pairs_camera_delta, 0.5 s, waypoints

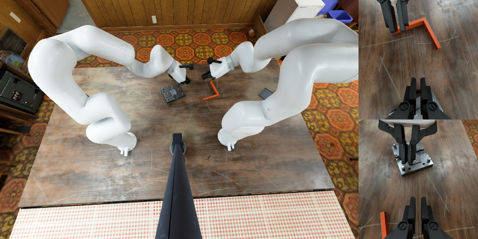R 176 -290 793, -74 27 61, -5 -93 35, 9. L 51 -259 794, 63 31 72, -5 93 -35, 6. Camera 782, 0 -36 -93

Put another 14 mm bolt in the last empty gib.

R: position x=+104 y=-34 z=+15 rotation rx=+3.4 ry=+10.7 rz=-5.7 grip=+9 | L: position x=-55 y=+61 z=+29 rotation rx=-0.1 ry=+5.6 rz=+16.2 grip=-6
